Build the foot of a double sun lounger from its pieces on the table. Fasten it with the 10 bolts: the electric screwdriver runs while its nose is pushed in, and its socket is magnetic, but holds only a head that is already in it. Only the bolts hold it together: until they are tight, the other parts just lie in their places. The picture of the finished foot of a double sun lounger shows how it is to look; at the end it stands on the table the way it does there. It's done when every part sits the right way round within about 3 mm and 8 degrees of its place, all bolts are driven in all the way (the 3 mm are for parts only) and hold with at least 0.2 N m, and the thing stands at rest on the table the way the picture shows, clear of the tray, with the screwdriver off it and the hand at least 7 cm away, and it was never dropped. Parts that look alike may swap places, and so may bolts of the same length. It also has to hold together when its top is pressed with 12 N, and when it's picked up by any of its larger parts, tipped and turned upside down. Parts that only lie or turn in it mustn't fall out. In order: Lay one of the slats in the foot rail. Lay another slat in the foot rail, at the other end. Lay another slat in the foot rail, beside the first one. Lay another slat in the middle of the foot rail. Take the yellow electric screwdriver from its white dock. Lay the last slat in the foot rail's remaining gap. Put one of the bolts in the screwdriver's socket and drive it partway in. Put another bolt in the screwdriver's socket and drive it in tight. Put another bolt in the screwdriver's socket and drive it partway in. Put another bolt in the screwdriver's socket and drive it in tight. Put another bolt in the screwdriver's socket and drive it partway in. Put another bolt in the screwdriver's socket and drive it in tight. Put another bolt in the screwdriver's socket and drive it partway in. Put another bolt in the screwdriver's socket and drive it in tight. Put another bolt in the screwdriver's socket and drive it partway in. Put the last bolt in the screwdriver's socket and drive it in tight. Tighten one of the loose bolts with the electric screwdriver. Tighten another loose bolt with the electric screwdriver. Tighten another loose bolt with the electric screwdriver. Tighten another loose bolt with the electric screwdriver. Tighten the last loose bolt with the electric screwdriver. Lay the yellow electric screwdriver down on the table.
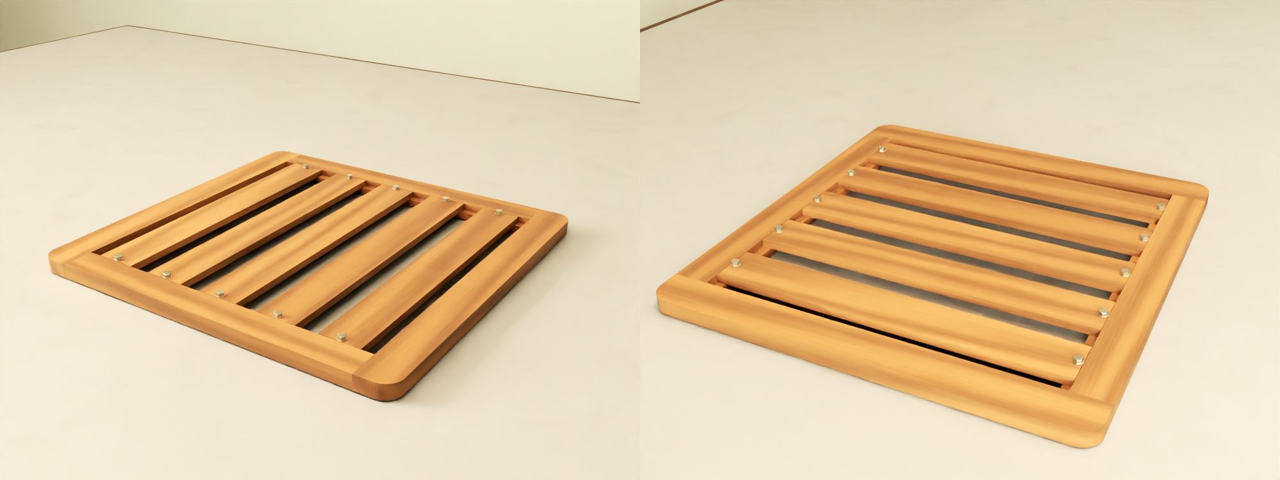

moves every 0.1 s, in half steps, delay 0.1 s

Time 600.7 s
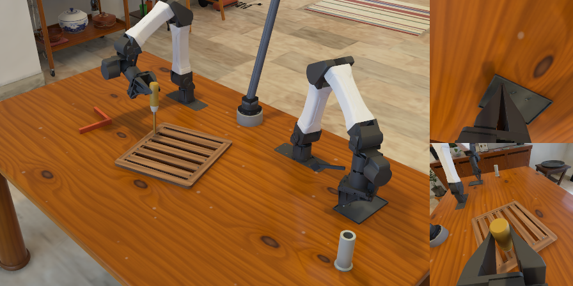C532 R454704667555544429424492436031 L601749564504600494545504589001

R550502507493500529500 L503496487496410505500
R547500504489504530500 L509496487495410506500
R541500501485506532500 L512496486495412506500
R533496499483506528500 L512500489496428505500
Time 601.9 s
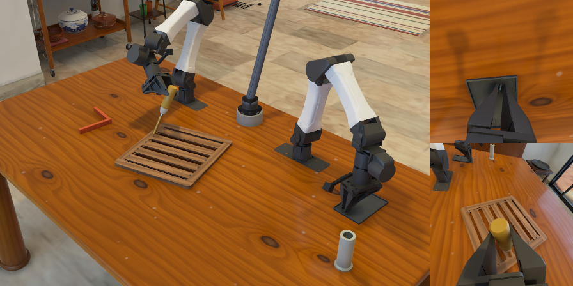C532 R466708668535553422426464443031 L604751561505600494464507593013

L501502498500500500500
hold
L502502501
L502496501
L502488501500502500500
L497478503500510500500
L492472506501524498500
L484480512503550497500
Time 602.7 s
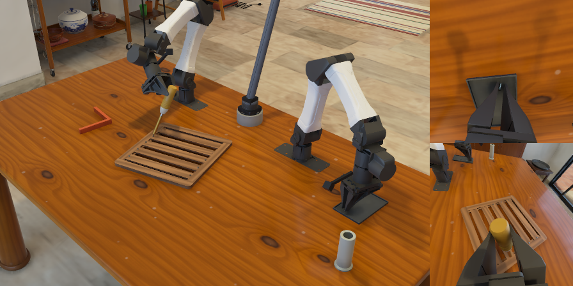C532 R466708668535553422426464443031 L604748561504600494468507594012

L481490518503570497500
L480498523504584495500
L482500524504588495500
L487502524504590495500
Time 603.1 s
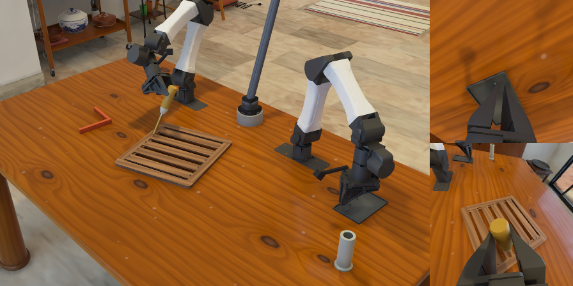C532 R466708668535553422426464443031 L600747565504600494513505599012

L494502522504590495500
L499502520504590495500
L501502517504590495500
L505500512504590495500
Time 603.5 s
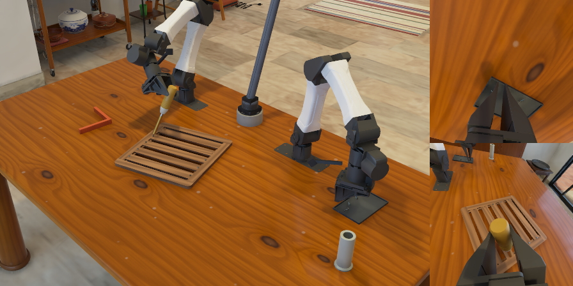C532 R466708668535553422426464443031 L599747568504600494565502576012

L508500509504590495500
L509500505502590494500
L509500502504588495500
L510500498504590495500
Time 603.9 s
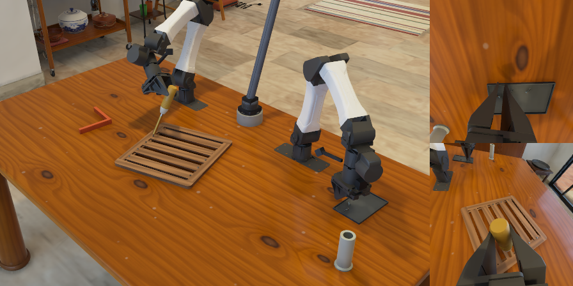C532 R466708668535553422426464443031 L600747570503600494596498528012

L512500492504590495500
L512500486502590494500
L512500484502590494500
L510500479502590494500
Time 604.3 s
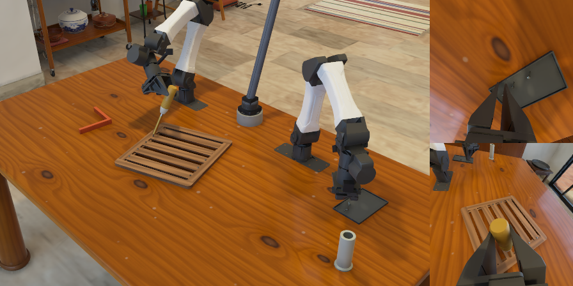C532 R466708668535553422426464443031 L602747568503600494595495470012

L507498477504590495500
L504498471504590495500
L501498469502588494500
L499498470501572496500
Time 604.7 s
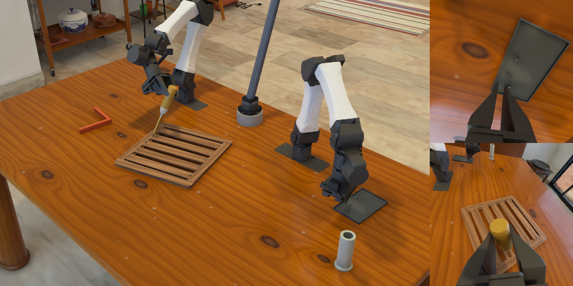C532 R466708668535553422426464443031 L603747565503600494568494427012

L498498477501556496500
L499498486501532498500
hold
L500500497500504500500
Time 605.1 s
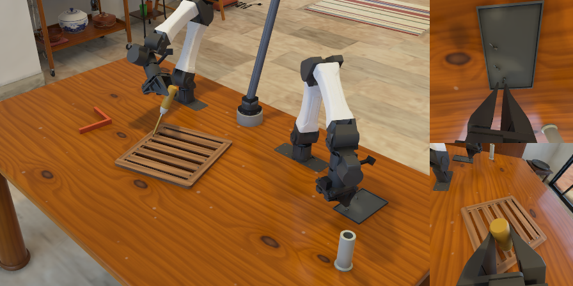C532 R466708668535553422426464443031 L603747560503600494536493407012

hold
hold
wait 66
R503492497 L501502498500502500500
R507494498495498496500 L501508496500504500500
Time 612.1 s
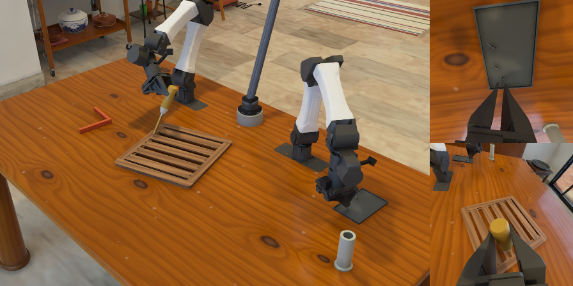C532 R466708668535553422426464443031 L603747560503600494535493407012

R510494501501498493500 L500516494500506497500
R511496502 L500522494
R511496502502498491500 L501522496
L501518498
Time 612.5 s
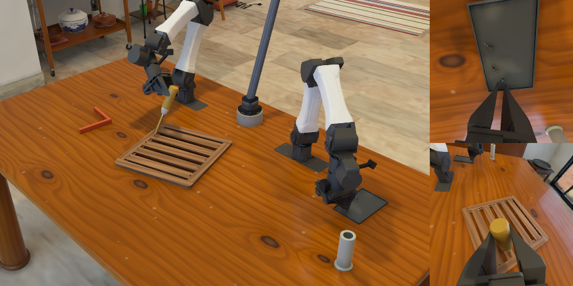C532 R467709668536553423426466442031 L603749559503600494533493406012

R504492501501496490500 L500512500500502500488
R489486498503496481500
R473480495504494471500
R464478493503494466500 L500504500
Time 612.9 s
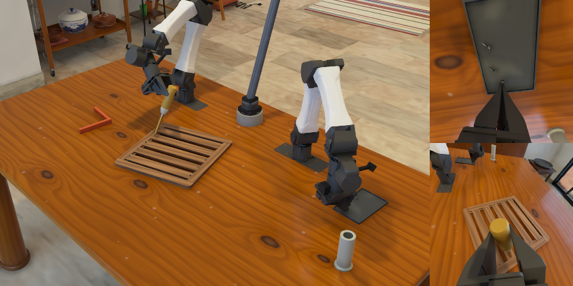C532 R465708668539553424425470441031 L603751559503600494533493406001

R458478493502496464500
R454480492502498464500
R454482492498498466500
R464482508485496471500
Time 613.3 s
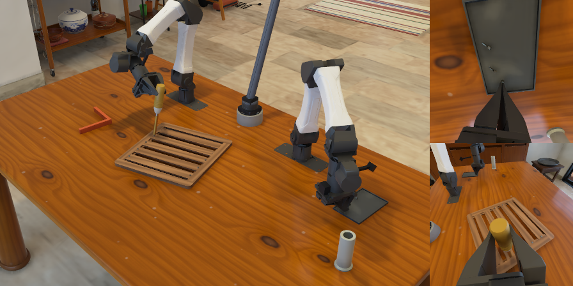C532 R455706666551546427422489439031 L603751559503600494533493406001

R473482522476496479500
R484484521476498485500
R492488509484500491500
R499494502493500496500
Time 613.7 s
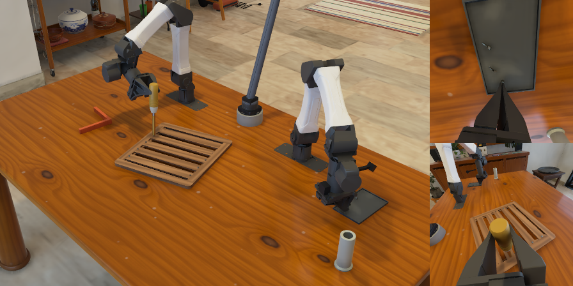C532 R451706670555536425422490439031 L603751559503600494533493406001

R502500501497500497500
R503502505500500497500
R506502505504502495500
R500504497511502494500
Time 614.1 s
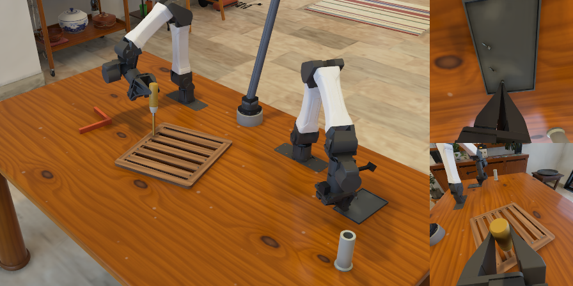C532 R451706670555536424422490439031 L603751559503600494533493406001

R493504486519502490500
R488504477522500490500
R487504475519500490500
R492504482
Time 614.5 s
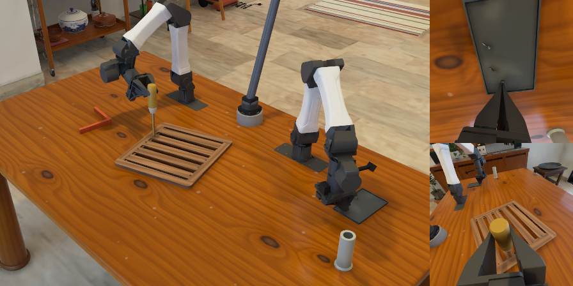C532 R450706667556540427421499438031 L603751559503600494533493406001

hold
hold
R502504501504500498500
hold
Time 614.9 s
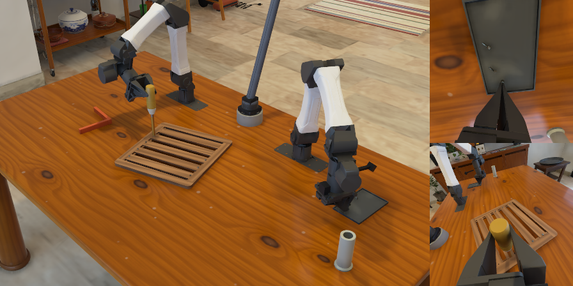C532 R449706666556540428421501439031 L603751559503600494533493406001

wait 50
R500506500506500500500 L498502499
R499512502507500501500 L497496500
R499520504510500504500 L497482500500500503500
R499530504513500506500 L493462499500498503500
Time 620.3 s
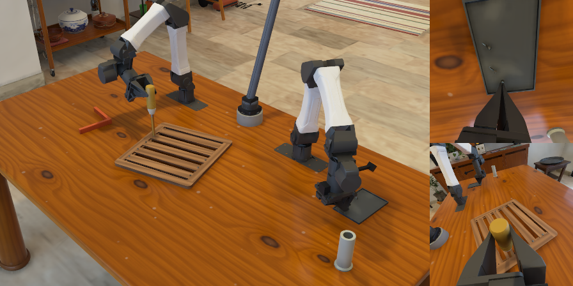C532 R449707666556541428421501439031 L603751559503600494533493406001

R498540506516498509500 L481450497499494504500
R496548507521498510500 L460456503498488509500
R498548509 L434474506498480514500
R498546509519500511500 L410498509499472520500
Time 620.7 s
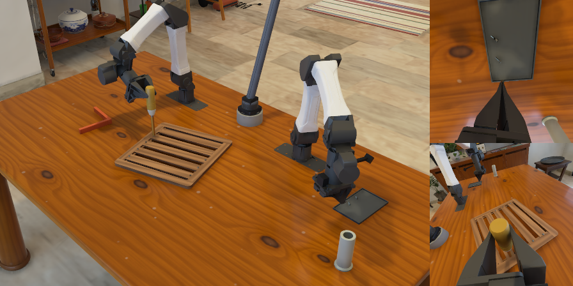C532 R449708665557541429421502438031 L598743559500600493538494408001

R499544507 L393512510500466524500
L384518518503466527500
L378516524508464528500
R496544507521498513500 L377512528510466528500
